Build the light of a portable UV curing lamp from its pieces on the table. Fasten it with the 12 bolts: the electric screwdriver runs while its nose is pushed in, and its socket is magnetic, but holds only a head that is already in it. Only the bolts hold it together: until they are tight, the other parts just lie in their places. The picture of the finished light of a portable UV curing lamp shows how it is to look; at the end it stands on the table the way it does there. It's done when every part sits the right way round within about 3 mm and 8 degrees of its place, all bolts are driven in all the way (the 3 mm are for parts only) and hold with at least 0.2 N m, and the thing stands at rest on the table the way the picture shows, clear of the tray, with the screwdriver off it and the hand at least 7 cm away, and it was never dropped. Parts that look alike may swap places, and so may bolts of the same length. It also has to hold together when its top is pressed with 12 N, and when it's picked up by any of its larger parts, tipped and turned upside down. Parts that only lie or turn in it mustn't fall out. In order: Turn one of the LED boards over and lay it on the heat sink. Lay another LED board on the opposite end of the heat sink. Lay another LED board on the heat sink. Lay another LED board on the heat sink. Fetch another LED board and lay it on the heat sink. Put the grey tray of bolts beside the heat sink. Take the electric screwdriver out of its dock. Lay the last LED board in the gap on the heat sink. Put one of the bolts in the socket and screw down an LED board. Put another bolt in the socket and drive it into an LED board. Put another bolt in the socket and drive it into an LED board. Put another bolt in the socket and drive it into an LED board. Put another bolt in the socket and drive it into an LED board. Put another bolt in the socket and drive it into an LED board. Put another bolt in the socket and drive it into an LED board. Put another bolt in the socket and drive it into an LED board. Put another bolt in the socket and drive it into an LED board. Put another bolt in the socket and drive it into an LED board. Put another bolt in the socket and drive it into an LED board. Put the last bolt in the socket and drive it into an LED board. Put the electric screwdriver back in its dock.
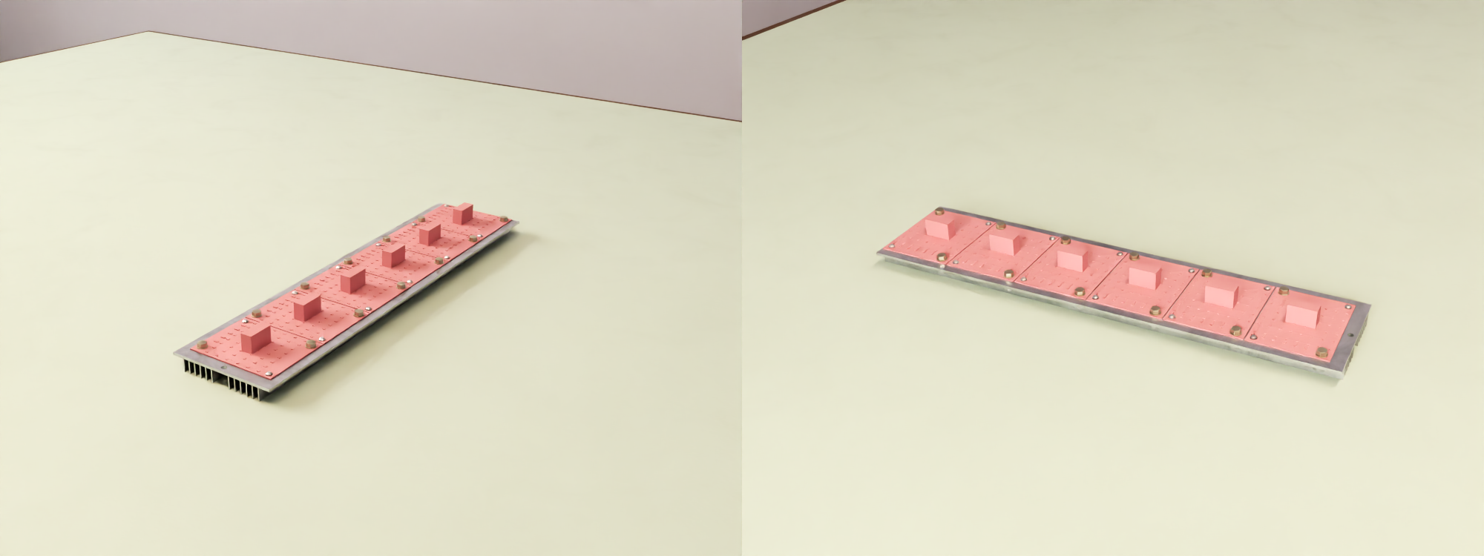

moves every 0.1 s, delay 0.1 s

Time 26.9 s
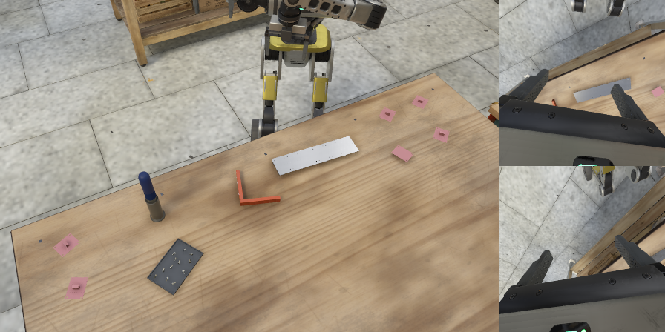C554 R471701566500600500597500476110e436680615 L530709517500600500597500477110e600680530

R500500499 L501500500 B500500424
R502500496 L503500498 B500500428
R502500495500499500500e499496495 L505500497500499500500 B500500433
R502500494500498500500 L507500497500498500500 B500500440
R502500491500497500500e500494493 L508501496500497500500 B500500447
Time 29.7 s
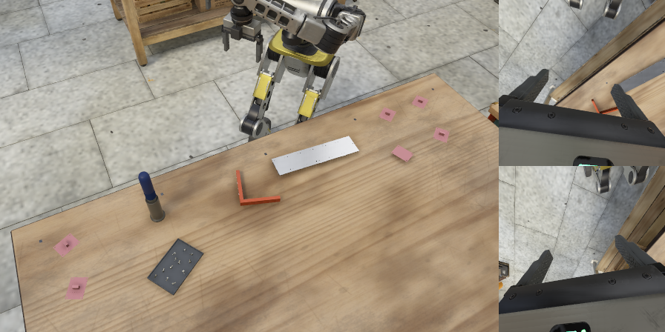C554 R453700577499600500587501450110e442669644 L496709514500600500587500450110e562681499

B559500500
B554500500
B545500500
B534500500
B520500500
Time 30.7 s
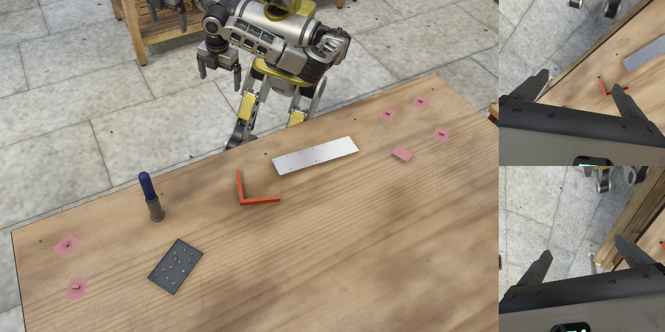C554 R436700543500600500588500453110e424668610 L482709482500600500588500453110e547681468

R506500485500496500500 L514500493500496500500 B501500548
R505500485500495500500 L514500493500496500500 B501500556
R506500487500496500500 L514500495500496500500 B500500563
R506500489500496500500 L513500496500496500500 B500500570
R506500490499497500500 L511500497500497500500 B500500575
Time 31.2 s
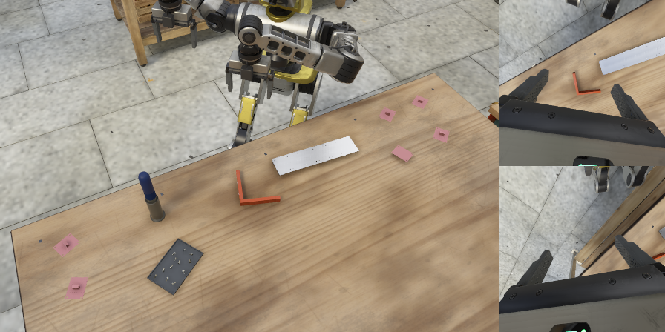C554 R446700518499600501598501478110e420662583 L506710471500600500598500478110e573682470

R506500492499498500500 L509500498500497500500 B500500578
R504500495500498500500 L507500499 B500500579
R503500497 L504500500500499500500 B500500579
R501500499 B500500578
B500500575
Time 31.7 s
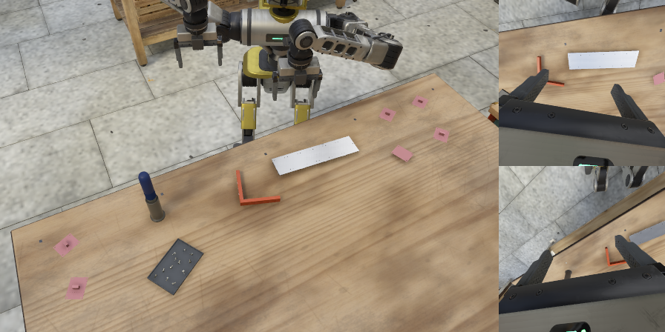C554 R468700491499600500599501512110e423660546 L540710467500600500599500512110e604682486

R497500502 L497500500 B500500571
R495500503500501500500 L494500499500501500500 B500500565
R493500504500502500500 L492500498500503500500 B500500558
R491500505499503500500 L490499498500503500500 B500500549
R489500506499504500500 L488500497500503500500 B500500540
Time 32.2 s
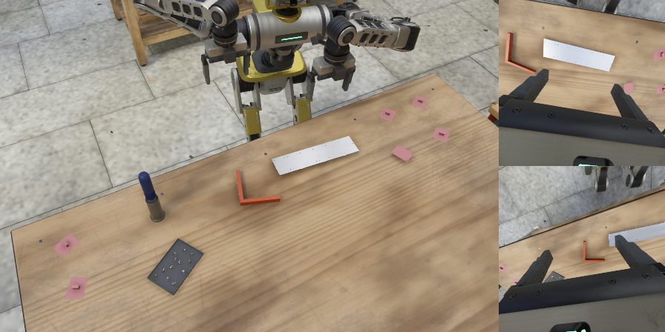C554 R488700478499600500594501535110e431661519 L564710471500600500594500535110e621682506

R487500506500504500500 L487500496500504500500 B500500530
R487500506501504500500 L486500495500505499500 B500500520
R486500507500504499500 L485500495500505500500 B500500509
R485500507500505500500 L485500495500504500500
R487500506500504500500 L487500496500503500500
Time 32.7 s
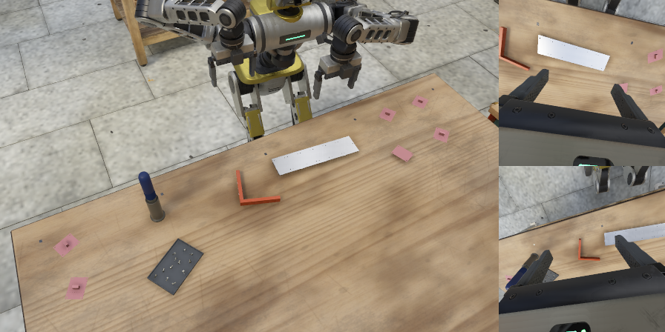C554 R490700477500600500593500538110e431666512 L567710472500600500593500537110e620682512

R492500504 L492500497500502500500
R497500502500501500500 L496500499
L499500499500501500500
hold
L500500500
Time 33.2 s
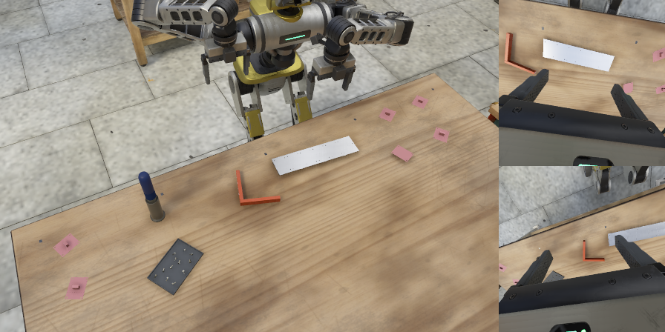C554 R486700479500600499594500534110e428669514 L562710471500600500594500534110e616681510

hold
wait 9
L504503499500497500500e504497503
L509506499500493500496e509494507
L519512499500486500500e517492512
L527518498500479500497e523492516
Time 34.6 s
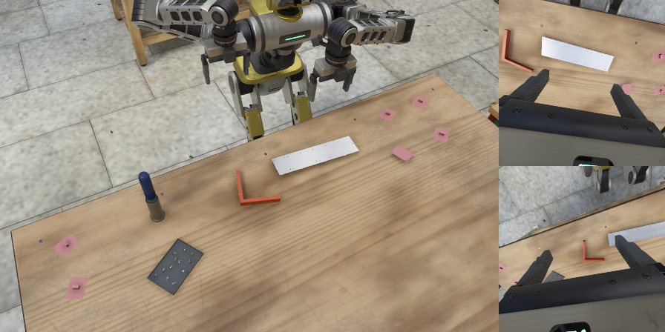C554 R486700479500600500594500534110e428669514 L564711470500600500592500538106e618680511

L535523498500473500500
L541527498500468500496
L544529498500466500500e531511517
L545528498500466500496
L545527497500467500500
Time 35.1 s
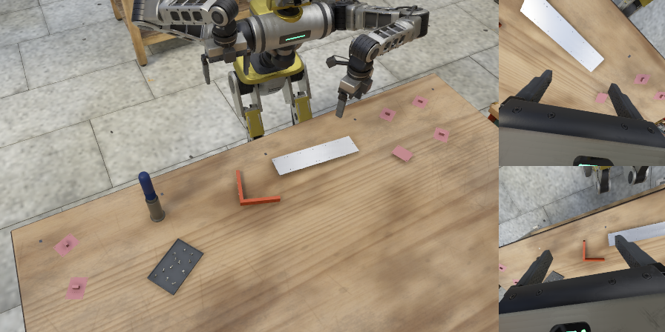C554 R486700479500600500594500534110e428669514 L583724469500600500561500579099e633681520

L545529496500467500496
L544530496500466500500
L543530498500466500496
L544530498500466499500
L545530496500467499497e514511513
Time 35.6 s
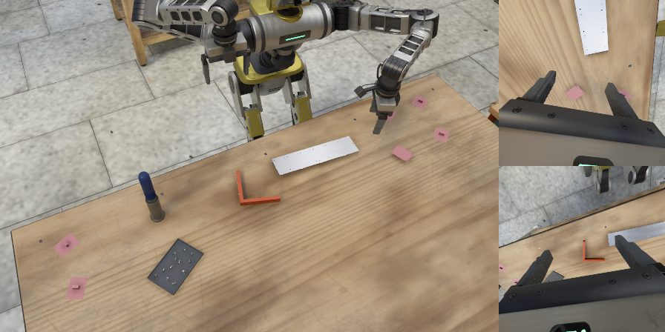C554 R486700479500600500594500534110e428669514 L607739467499600500502500600087e646689528

L544529496500467500500
L542529496500467500497
L537529497500469500500
L533528497500473499500
L526524498500481499500
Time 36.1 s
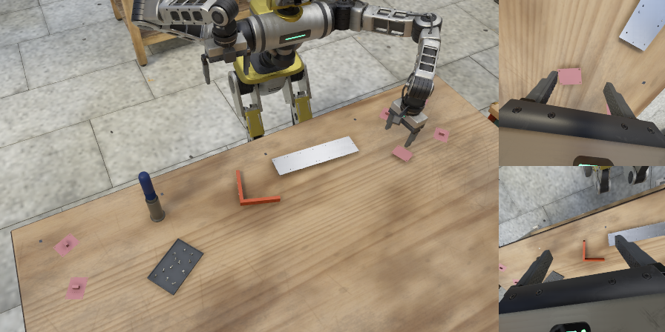C554 R486700479500600500594500534110e428669514 L630756465499600501444499583081e652696533

L518519498499488499500
L509514499499493500500
L503509500500498500503
L500505500500500500500
L499502499500500500496
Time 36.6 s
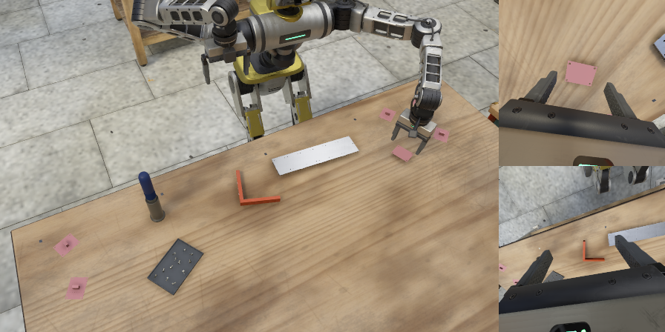C554 R486700479500600500594500534110e428669514 L638765464500600500427500568084e653701534

hold
hold
L500499500500500500506
hold
L500500500
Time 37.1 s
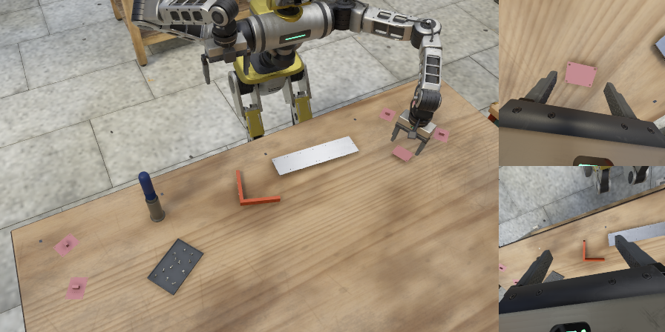C554 R486700479500600500594500534110e428669514 L638766464500600501427500568080e653701534

hold
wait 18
L501503501
L502507502
L502511502
L503514502
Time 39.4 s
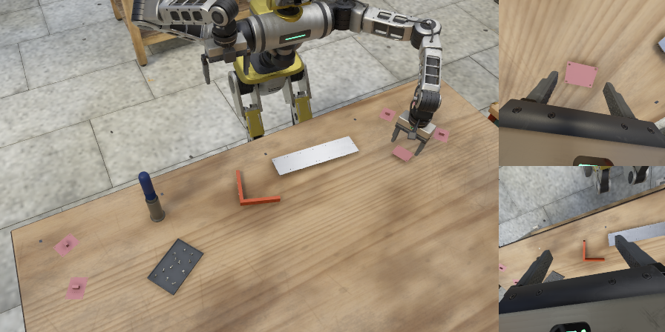C554 R486700479500600500594500534110e428669514 L639768464500600500427500568080e653702534

L503517502
L503518502
L502516502
L501513501
L500508500
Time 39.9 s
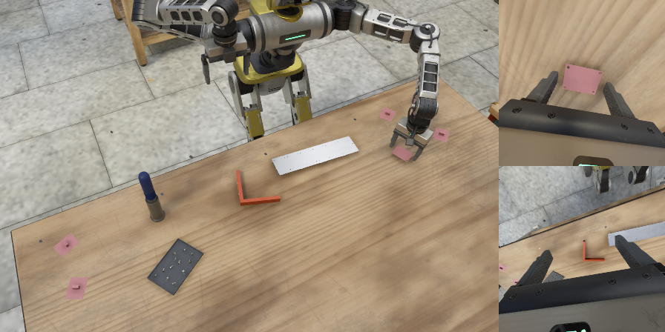C554 R486700479500600500594500534110e428669514 L640776465500600501427499568080e653705534

L500506501
hold
hold
L500499499499500500478
hold
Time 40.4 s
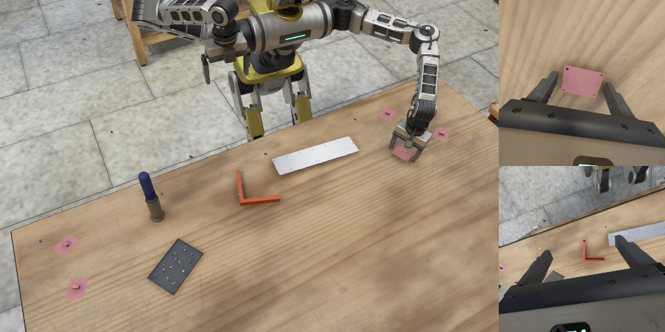C554 R486700479500600500594500534110e428669514 L640778466500600501427500568077e653707534

L500500500500500500500
hold
L500500500500500500494
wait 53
R500501500
R500502500501501498500
R499503500503502497500e497504502
R499504501504503496500 Le499496498
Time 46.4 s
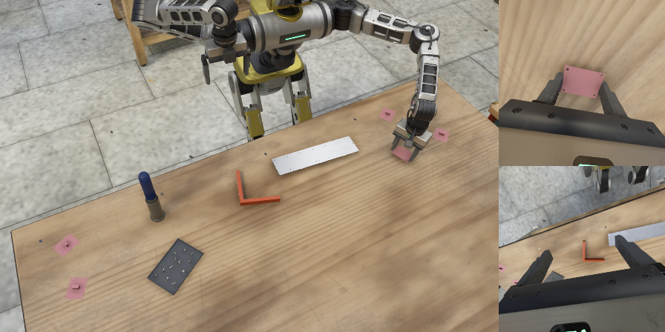C554 R486701479501600500594499533110e427669514 L640778465500600500427500568062e654707534

R500504501504504494500e495506504
R500506501505504493500
R500507501506505492500e493510504
R501507501507505491500e492509505
R501508501507506489500e492512505
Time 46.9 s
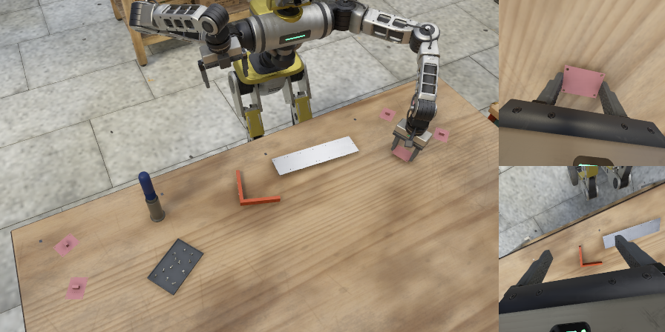C554 R486704479513599509596486526110e424673515 L640778465500600500427500568062e653706534

R502509501508506488500e491515504
R504509500509507487500e492516503
R506508500511507486500e492516502
R507508500512507485500e492518501
R508508499512507485500e492520500
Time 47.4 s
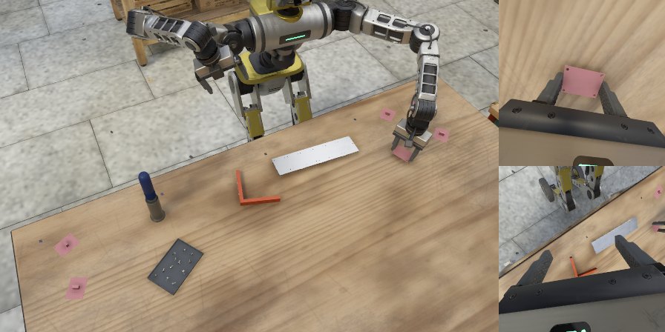C554 R488708479537591521591461510110e420681517 L640778465500600500427500568062e653706534

R510508499512507485500e493521499
R512508498513507484500
R514507498515506483500
R515506497516506484500e497521495
R517505495516506485500e498520493
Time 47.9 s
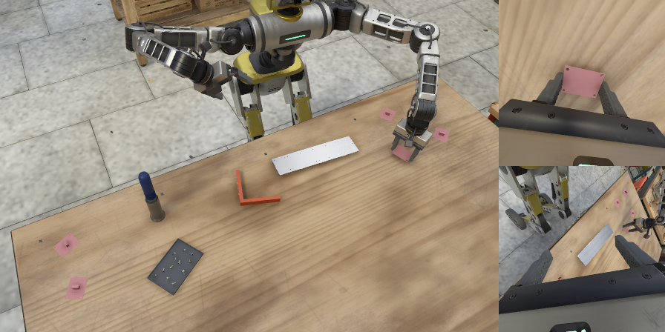C554 R494712479565568534575435486110e416693516 L640778465500600500427500568062e653706534

R518505494516506485500e499522491
R519504494517505485500
R520505494518505487500e503520488
R522505494518504488500
R523505493518503489500
